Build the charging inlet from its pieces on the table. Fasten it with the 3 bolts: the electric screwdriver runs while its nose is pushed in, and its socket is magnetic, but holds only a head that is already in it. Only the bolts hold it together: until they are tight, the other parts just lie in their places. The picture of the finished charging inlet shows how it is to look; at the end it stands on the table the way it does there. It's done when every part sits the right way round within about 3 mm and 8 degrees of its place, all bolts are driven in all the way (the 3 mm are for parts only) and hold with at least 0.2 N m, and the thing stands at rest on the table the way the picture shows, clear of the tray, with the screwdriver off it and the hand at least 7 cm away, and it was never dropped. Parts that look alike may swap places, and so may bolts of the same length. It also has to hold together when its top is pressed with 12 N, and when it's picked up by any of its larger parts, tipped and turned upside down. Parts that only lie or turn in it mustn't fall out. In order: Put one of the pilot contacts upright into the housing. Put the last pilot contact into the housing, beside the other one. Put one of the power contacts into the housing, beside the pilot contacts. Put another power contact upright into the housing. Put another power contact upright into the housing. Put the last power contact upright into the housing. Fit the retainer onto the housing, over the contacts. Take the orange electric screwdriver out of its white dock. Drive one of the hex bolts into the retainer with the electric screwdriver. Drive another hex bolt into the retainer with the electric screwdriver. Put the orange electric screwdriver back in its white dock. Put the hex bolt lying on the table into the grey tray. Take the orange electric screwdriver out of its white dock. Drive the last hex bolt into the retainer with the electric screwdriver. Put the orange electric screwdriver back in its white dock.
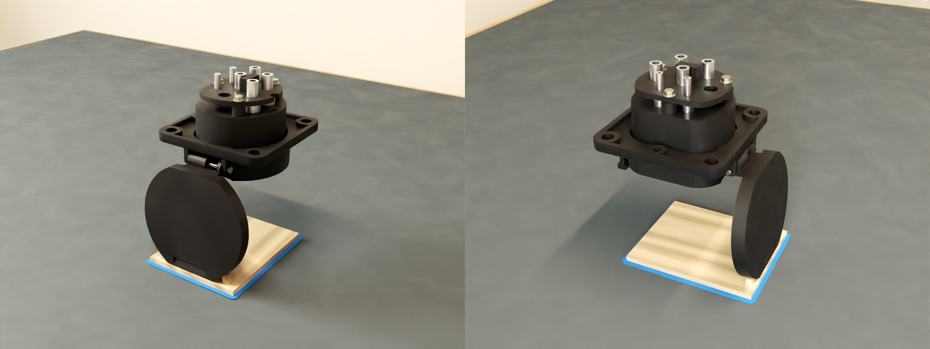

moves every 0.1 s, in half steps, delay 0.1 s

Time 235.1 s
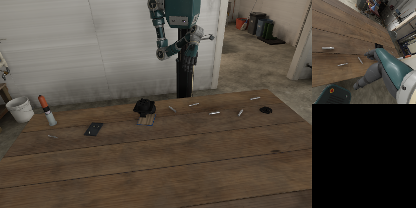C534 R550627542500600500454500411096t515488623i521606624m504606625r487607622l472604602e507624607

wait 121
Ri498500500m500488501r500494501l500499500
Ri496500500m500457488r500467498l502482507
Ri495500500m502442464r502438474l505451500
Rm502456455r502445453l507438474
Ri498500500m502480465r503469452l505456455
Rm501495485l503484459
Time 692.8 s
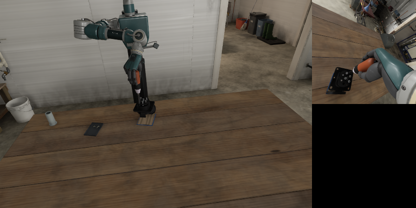C534 R466615479501600500456500410026t515526624i524567625m506566625r490543556l478542551e397555523

hold
hold
hold
hold
Rt503531489
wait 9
Ri497483494
hold
hold
hold
hold
hold
hold
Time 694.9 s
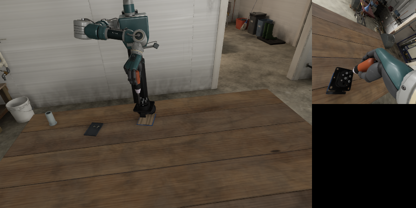C534 R466615479501600500456500410026t515526624i524567625m506566625r490543556l478542551e397555523

hold
R502496502
R502490502
R502482502
R502472502
R502466504
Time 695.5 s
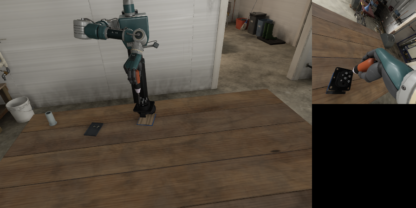C534 R466612479501600500456500410026t515526624i524567625m506566626r490543556l478542551e397554523

R500470504
R502478502
R502486500
hold
Rt504531489
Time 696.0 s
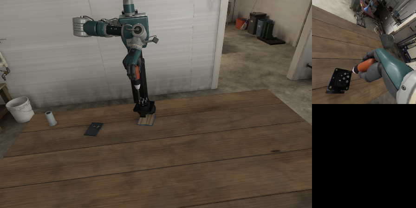C534 R466608479501600500456500410026t515526624i524567625m506566626r490543556l478542551e397552524

R502496504
hold
hold
R502490502
R502478502t502531488m501486494e502478500
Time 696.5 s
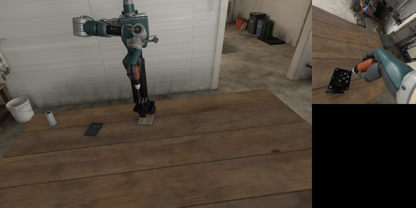C534 R466608479501600500456500410026t516525625i524567625m506566625r490543556l478542551e397551524

R502462502e502462500
R504450504e502450498
R502444504m499487494e502446498
R502436502e500438498
R502432502e500434496
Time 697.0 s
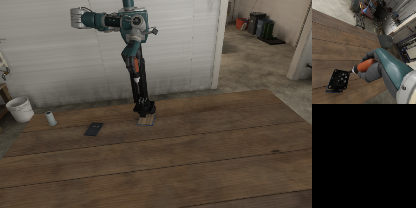C534 R466595479501600500456500410026t516525624i524567625m507567625r490543556l478542551e397538524

R502432502m500486494e501434494
R502436504t502531489e501438492
R504444504e501444490
R504454504m499486495e499454488
R502468502e499470488
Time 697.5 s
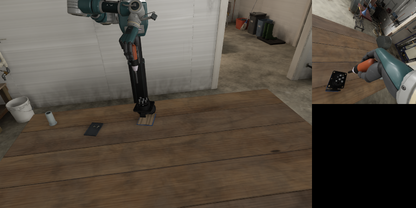C534 R466579479501600500456500410027t516525624i524567625m507567625r490543556l478542551e397523525

R502484502
hold
Rm499486494
hold
hold
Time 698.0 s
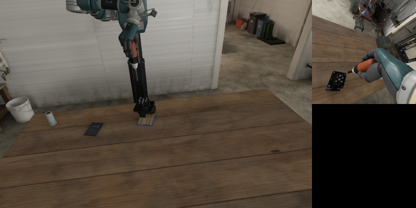C534 R466578479501600500456500410027t516525624i524567625m507567626r490543556l478542551e397522525

hold
R500496504500498500500
R493496505500494500500
R485500509498488500500
R477508512498480500500
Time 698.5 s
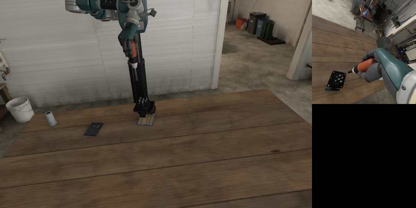C534 R464578480501600499460500408027t516525624i524567625m507567626r490543556l478542551e394522525

R473518513500474500500
R473528513500468500500
R475536514500462500500
R479542514500460500500
R481546514500462498500e444528517
